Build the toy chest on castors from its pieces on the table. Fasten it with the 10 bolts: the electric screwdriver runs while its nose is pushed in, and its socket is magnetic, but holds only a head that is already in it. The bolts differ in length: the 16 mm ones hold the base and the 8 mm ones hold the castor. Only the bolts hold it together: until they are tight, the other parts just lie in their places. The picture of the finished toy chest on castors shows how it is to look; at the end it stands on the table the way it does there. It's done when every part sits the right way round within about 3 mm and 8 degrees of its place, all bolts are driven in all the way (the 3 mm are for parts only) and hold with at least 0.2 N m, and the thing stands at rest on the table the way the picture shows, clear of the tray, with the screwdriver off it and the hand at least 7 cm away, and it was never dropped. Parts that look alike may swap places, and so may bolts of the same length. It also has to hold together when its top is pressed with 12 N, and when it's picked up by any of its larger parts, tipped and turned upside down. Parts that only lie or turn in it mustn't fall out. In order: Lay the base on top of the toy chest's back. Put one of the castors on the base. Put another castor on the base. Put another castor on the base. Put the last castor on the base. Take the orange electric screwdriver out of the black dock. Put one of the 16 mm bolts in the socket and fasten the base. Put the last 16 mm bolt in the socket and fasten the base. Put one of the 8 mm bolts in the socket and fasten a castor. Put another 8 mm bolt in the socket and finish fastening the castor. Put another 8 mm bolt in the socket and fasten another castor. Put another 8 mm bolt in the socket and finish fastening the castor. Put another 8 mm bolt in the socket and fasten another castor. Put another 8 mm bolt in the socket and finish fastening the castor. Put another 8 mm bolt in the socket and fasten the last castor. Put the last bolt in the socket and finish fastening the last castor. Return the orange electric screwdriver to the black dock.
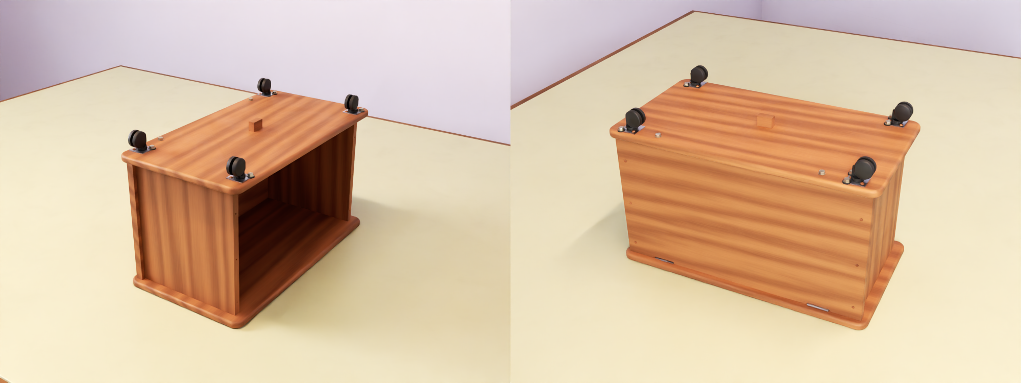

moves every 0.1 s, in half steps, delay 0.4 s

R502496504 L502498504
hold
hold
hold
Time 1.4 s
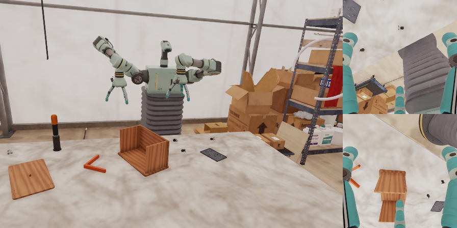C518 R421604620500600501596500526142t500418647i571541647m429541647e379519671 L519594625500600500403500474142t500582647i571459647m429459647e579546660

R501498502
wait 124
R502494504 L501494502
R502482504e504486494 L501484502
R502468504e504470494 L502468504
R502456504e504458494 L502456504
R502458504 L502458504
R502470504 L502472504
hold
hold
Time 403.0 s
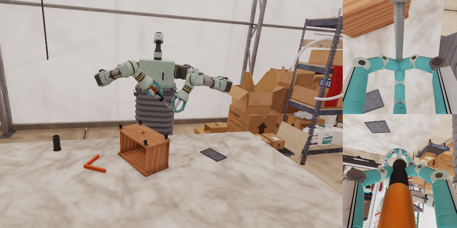C518 R487587594568569523491477597022t500479644i517509644m485508643e395570622 L511613602452586484430474566000t500506632i505494633m493496633e598574648

L528528514t500505500i504499500m497499500
R497494503 L528530514t500503500m499499500
L524526512i502501500
L516516508
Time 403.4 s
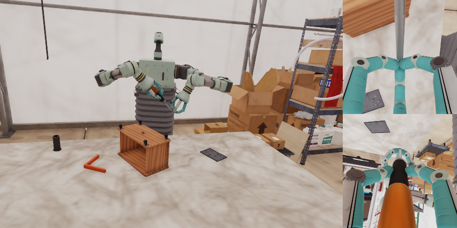C518 R487588594568569524491476597022t500479644i517509644m485508644e396571622 L512615603452586483430474567003t500509633i507494633m491495633e599574650

Lm500500499
hold
hold
hold
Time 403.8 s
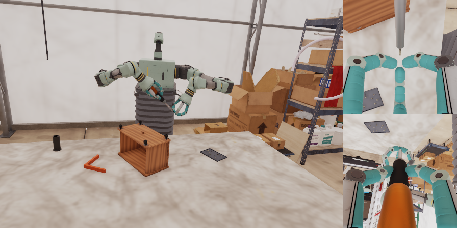C518 R487587594568570524490476597022t500479644i517509644m485508644e396570622 L516619604452586483430474567010t500513633i511493633m489493633e602576654

hold
hold
hold
Ri468481474
Rm531483474
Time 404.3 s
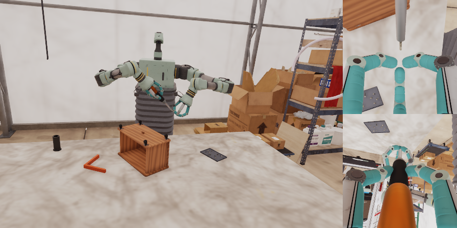C518 R487587594568570524490476597022t500479644i517509644m485508644e396570622 L517620605452586483430474567010t500513633i511493633m489493632e603577655

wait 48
R494494500 L502500504500498500500
R488490498499500503500 L506506504500496500500
R478484494496500512500 L516514502506488500500
R468480490492500523500 L526522500513476501500
R454478484485500541500 L536530494525460503500
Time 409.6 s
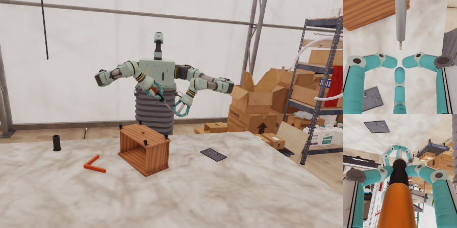C518 R487587594568570524490476597022t500479644i517509644m485508643e396570622 L517620605452586483430474567010t500513633i511493633m489493632e603577655

R446478479480500556500 L545536488534444503500t500499500i500501500m501501500
R438480476475500569500 L551540481540430503500
R435484473472502579500 L554542478545420503500
R436490472471502577500 L555542475546414502500
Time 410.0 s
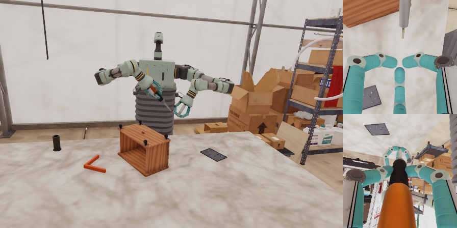C518 R485586593565573523491477597022t500479644i517509644m485508643e395567621 L519622605453586483427472563010t500513633i511493633m489493632e603577656

R444498476474502572500 L553542476548412501500i499500500
R456508482480502556500 L553542476546410500500
R467520488484500539500 L553542476545410499500
R480524493490500524500 L555540475543410499500
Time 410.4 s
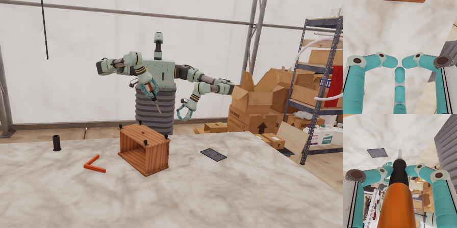C518 R476585589539591514497487599022t500479644i517509644m485508643e399550622 L526628602456589485413462530009t500512632i511494633m489494632e604580658

R488522498 L555540475542410498500t500499500
R494514502 L554538473540408498500
L555540475540408496500
L555540475538406497500
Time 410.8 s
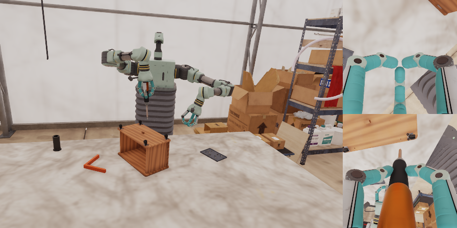C518 R468586585508600502500498600022t500479644i517509644m485508643e405538623 L535635598461591488411459479008t500512633i510494633m490494632e604582658

L553540476537406495500i499501500m501500500
L553540476536406494500
L550540475536406494500
L552542474534406492500
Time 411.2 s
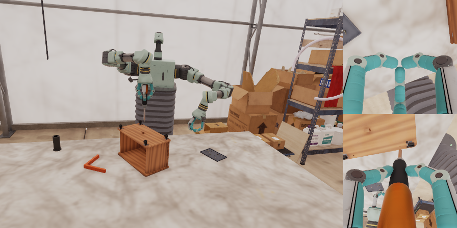C518 R467590584503600499500501600022t500479644i517509644m485508643e406538623 L543642594466594492433470433008t500511632i510494633m490494632e603584658

L550542475531406491500t500499500m500501500
L552542474531406491500
L554540478528404490500
L554542478528404490500
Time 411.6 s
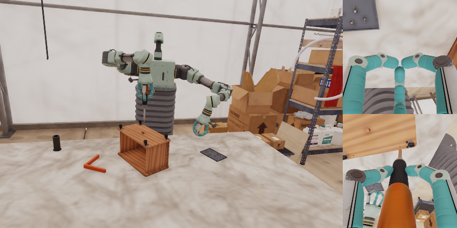C518 R467590584503600499500501600022t500479644i517509644m485508643e406538623 L552648590471596495473487405007t500511632i510495633m490494632e601587656

L554542478526406489500
L548546480523414488500
L542550480520426490500m501500500
L531552487514444492500
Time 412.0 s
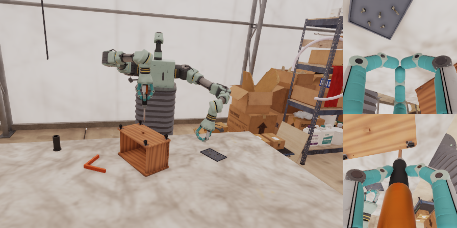C518 R467590584503600499500501600022t500479644i517509644m485508643e406538622 L560655586476597499521504402006t500510632i509495633m490495632e598589653

L520552492508462494500
L512546497
L504536500501490497500
L501522502
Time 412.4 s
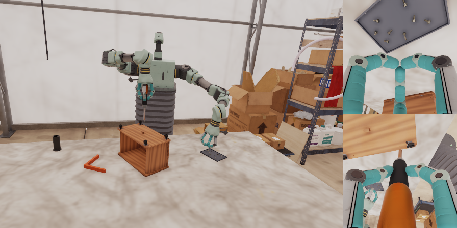C518 R467590584503600499500501600022t500479644i517509644m485508643e406538623 L568663582481598502563514424006t500510632i509495633m490495632e594592650

hold
hold
hold
hold
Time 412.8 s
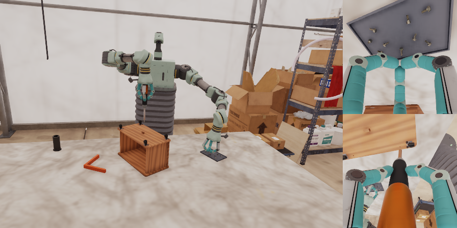C518 R467590584503600499500501600022t500479644i517509644m485508643e406538623 L572670581483598503575515436005t500510632i509495633m491495632e590596648

hold
hold
hold
hold
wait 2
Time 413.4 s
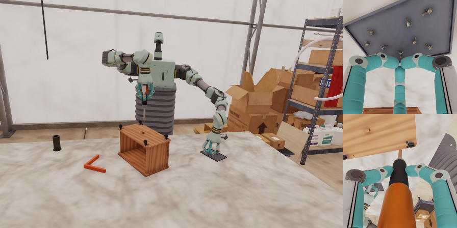C518 R467590584503600499500501600022t500479644i517509644m485508643e406538623 L572672581483599503575515436005t500510632i509495633m491495632e590597648

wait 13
R499500503
R499506503
R498516501
R498522501
R498524501
R498520501
R499514503
R497508503
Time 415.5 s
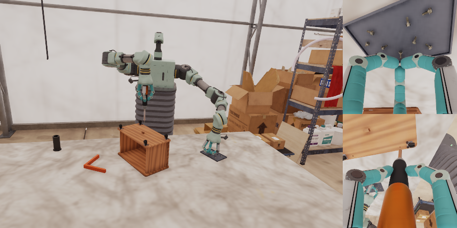C518 R467591584503600499500501600022t500479644i517509644m485508643e406539622 L572672581483599503575515436005t500510632i509495633m491495632e590597648

R497504503
R497502503
R497502503
R497502503
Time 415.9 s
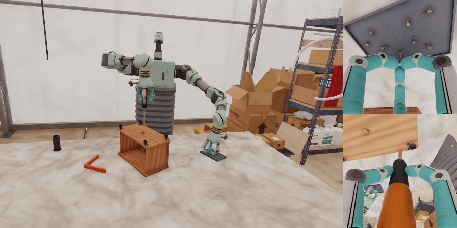C518 R467595584503600499500501600022t500479644i517509644m485508643e406542622 L572672581483599503575515436005t500510632i509495633m491495632e590597648

hold
R499500503
hold
hold
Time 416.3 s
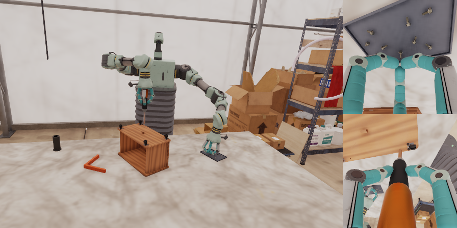C518 R467596584503600499500501600022t500479644i517509644m485508643e406542621 L572672581483599503575515436005t500510632i509495633m491495632e590597648

hold
hold
hold
hold
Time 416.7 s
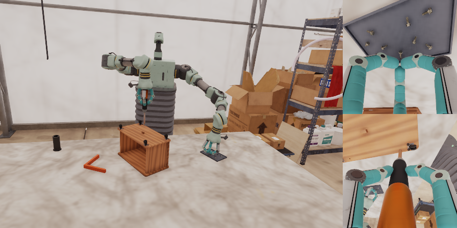C518 R467597584503600499500501600022t500479644i517509644m485508643e406543621 L572672581483599503575515436005t500510632i509495633m491495632e590597648

Re507482501
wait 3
R497500503
R497502503
R497508503
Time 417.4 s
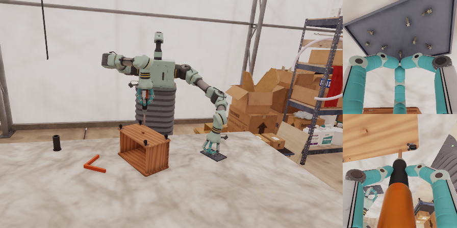C518 R467597584502600499500501600022t500479644i517509644m485508643e406541622 L572672581483599503575515436005t500510632i509495633m491495632e589597648

R497514503
R497516503
R496520502t500519490i475486484m523487484
R496526502501500502500t500506498i492495497m507496497
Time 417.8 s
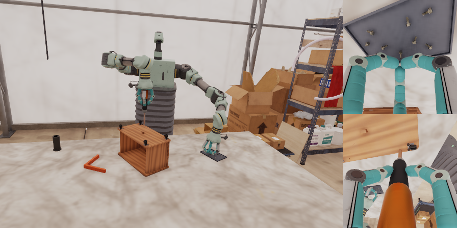C518 R467597584502600499500501600022t500479644i517509644m485508643e406541622 L572672581483599503575515436005t500510632i509495633m491495632e589596648

R496530502503500501500t500499500i501500500m499500500
R494532502t500498500i502501500m498501500 L498498501
R494538502503500503500t500500499i500499500m501500500
R494540502t500499500i501500500m499500500
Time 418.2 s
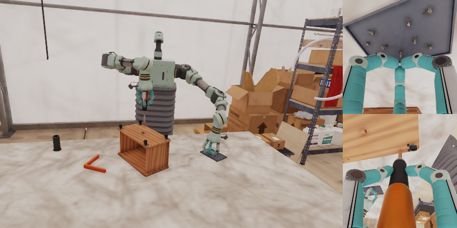C518 R467599584503600499500501600022t500479644i517509644m485508644e405542621 L572672581483599503575515436005t500510632i509495633m491495632e589596648

R494542502t500493501i506504501m492505501
R494546500502500506500t500489502i510506502m489507502
R494546500t500494502i506504502m492505502
R494548500502500506500t500499501m497502501
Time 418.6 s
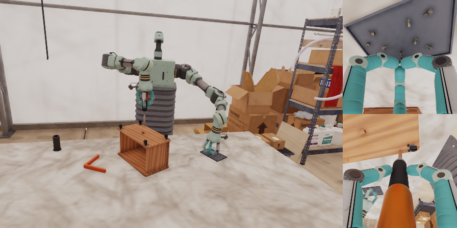C518 R467600584502600499500501600027t500477644i519510644m483510644e406543621 L572672581483599503575515436005t500510632i509495633m491495632e589597648

R492548501502500506500t500503501i497499501m502499501
R493550503t500504501
Rt500504500i496498500m503498500
Rt500504499i494496498m505497499
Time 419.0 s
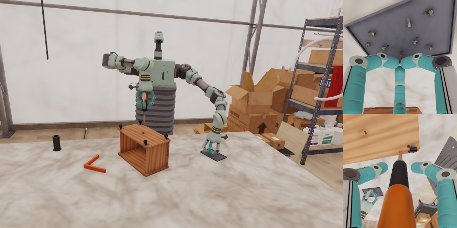C518 R467600583501600498500502600045t500468646i526515646m474515646e407543621 L572672581483599503575515436005t500510632i509495633m491495632e589597647

Rt500513495i483490492m516491493
Rt500520491i475486486m525486487
R494548502i479488488
Rt500525485i469482476m531482476
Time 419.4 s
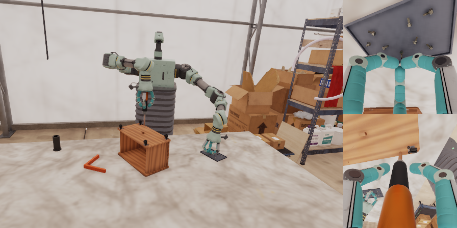C518 R467600583500600498500502600038t500473647i523514647m476514646e407542621 L572672581483599503575515436005t500510632i509495633m491495632e588597647

R494548502t500528483i466480472m534480472
hold
Rm533481473
hold
